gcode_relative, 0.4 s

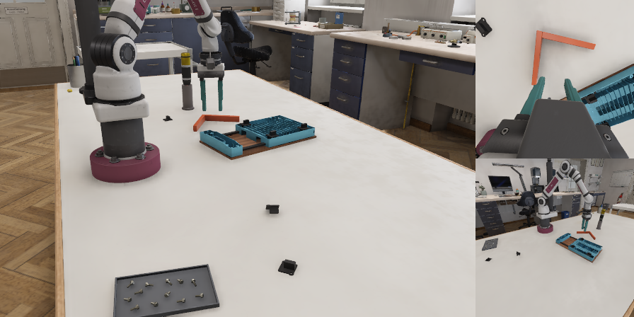R 312 233 832, 1 -1 -100, 91 -41 1, 40. Camera -106 -1009 1186, 35 86 -38, 93 -38 0

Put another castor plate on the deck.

G91 G1 X-58.0 Y72.3 Z-5.9 A0.0 B0.1 C-27.4 S40.1
